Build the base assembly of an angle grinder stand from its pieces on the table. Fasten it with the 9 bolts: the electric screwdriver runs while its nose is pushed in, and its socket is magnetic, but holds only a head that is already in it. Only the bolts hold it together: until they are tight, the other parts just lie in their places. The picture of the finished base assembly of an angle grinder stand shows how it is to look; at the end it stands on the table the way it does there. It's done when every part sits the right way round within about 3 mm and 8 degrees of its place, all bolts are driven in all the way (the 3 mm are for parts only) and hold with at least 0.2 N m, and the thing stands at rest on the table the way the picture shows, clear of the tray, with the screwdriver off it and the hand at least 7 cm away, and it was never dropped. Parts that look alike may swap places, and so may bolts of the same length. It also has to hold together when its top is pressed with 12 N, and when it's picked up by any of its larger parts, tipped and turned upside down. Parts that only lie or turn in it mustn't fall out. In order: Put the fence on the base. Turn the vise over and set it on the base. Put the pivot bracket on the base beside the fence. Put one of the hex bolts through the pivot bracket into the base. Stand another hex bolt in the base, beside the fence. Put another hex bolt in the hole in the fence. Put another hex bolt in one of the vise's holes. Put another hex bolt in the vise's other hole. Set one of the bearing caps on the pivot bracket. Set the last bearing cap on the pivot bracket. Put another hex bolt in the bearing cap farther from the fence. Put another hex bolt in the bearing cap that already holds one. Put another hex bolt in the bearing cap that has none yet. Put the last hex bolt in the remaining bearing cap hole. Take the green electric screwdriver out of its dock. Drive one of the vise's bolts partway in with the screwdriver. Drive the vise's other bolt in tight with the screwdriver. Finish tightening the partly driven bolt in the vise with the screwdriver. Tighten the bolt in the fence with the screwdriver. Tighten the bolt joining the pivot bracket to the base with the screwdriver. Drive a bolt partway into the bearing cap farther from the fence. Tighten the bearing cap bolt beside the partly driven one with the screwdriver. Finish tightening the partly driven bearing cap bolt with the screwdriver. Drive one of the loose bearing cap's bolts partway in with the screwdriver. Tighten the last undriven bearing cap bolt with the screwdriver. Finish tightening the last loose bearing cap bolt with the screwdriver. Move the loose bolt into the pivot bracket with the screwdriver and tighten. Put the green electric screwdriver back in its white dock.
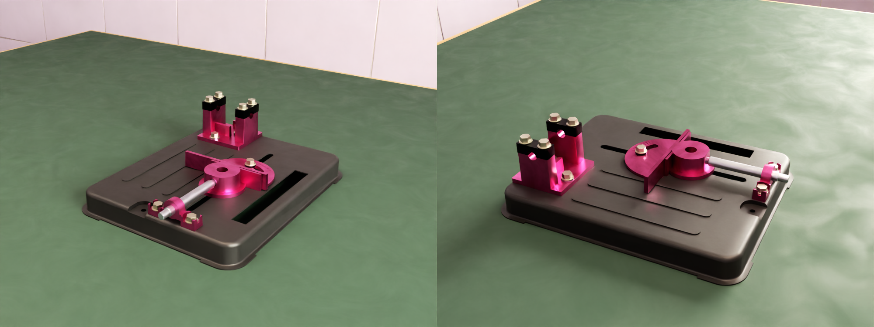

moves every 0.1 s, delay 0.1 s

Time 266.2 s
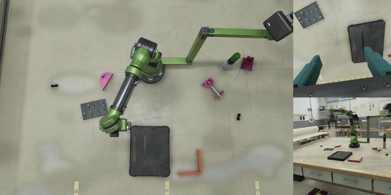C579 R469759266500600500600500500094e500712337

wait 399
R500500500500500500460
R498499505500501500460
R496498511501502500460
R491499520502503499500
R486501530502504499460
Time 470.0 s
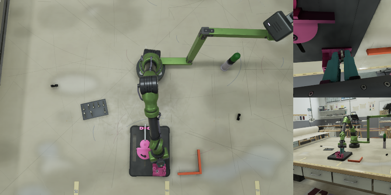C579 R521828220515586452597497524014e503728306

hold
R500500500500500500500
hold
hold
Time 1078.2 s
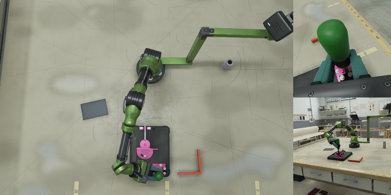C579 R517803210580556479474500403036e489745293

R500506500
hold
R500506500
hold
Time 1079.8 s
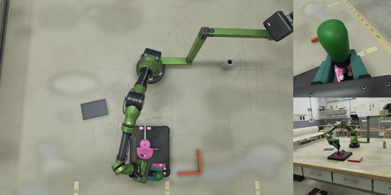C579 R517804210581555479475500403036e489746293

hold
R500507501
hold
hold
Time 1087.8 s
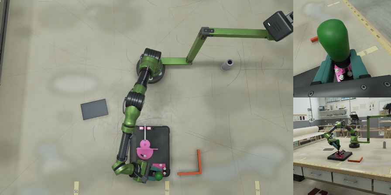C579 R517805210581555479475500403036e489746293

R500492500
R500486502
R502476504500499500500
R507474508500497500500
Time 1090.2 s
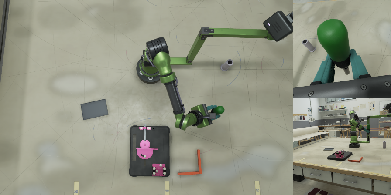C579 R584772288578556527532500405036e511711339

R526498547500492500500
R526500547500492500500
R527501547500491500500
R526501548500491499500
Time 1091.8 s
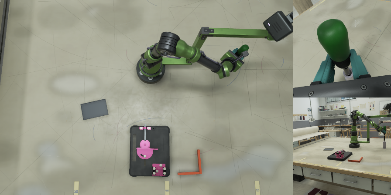C579 R620785362559556559571500429036e522712343

hold
hold
hold
hold
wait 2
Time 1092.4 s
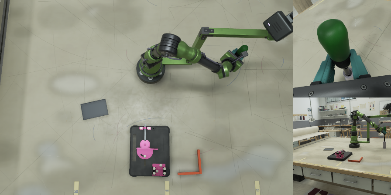C579 R620787362559556559571500429036e522712342

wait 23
R501500500500500499500
R501500499500499499500
R501502499
R501503499
R501504500
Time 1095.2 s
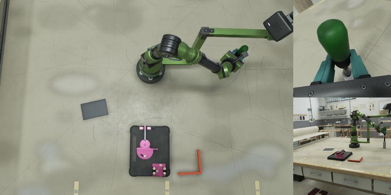C579 R620787362559555559571500430036e523713341

R500505500500500499500
R500505500
R500505500
R500504500
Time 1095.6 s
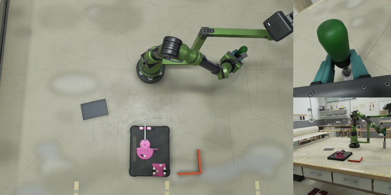C579 R621790362559555559571499430036e524713339

R500503500
R500502500
hold
hold
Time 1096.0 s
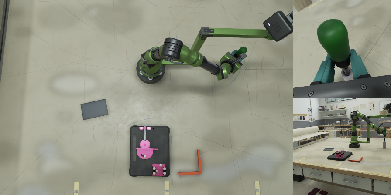C579 R621791362559555559571499430036e525714338

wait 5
R500501500
R499505500
R499510500
R500514500
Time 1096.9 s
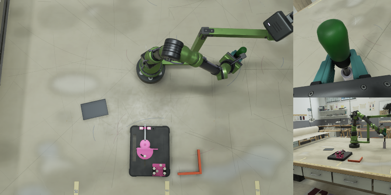C579 R621793362559555559571499430036e525714337

R501518500
R501522500
R501523499
R500522499
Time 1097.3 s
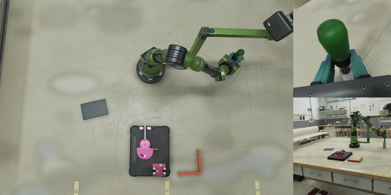C579 R621801362559555559571499430036e530717332

R499518499
R499512500
R499508500
R500505500
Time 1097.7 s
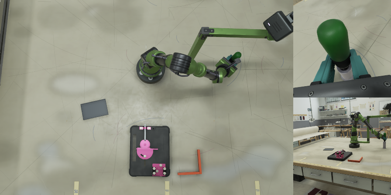C579 R621809362559555559571499430036e534721325

hold
R501501500
hold
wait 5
R501500500500500500530
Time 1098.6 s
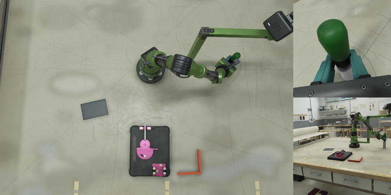C579 R621810362559555559571499430036e535721325

hold
hold
hold
hold
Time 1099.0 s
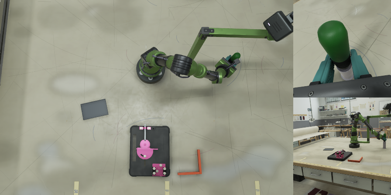C579 R621810362559555559571499430045e535721325

hold
R500501500
hold
R499499499
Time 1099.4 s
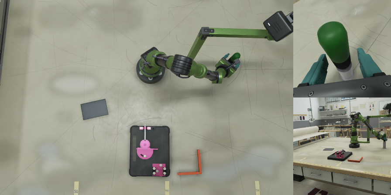C579 R621811362559555559571499430066e535721325

R496496497
R492493493
R489489489
R486485485
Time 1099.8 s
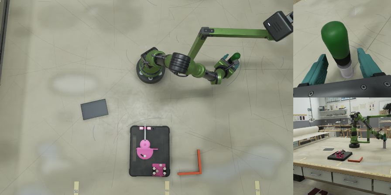C579 R618808360559555559571499430066e533720326

R484482483
R482480482
R482478482
R483478483
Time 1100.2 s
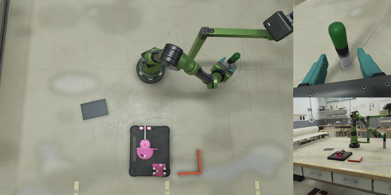C579 R610799351559555559571499430066e522714335

R485481486
R488485490
R492490494
R496494496
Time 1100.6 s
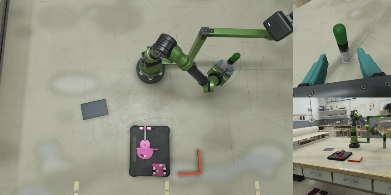C579 R605792347559555559571499430066e518712340

hold
hold
hold
hold
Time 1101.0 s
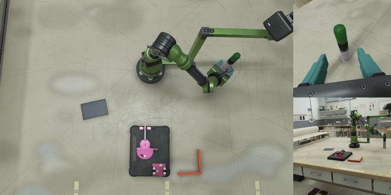C579 R604791346559555559571499430066e517711342

hold
hold
hold
hold
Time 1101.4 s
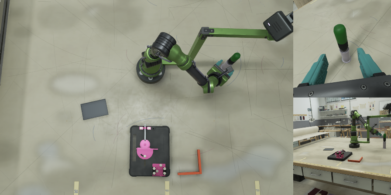C579 R604791346559555559571499430066e517711342

hold
hold
hold
hold
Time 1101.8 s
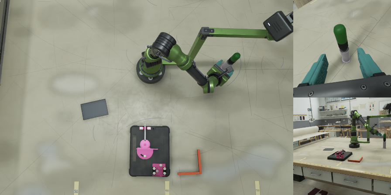C579 R604791346559555559571499430066e517711342

done
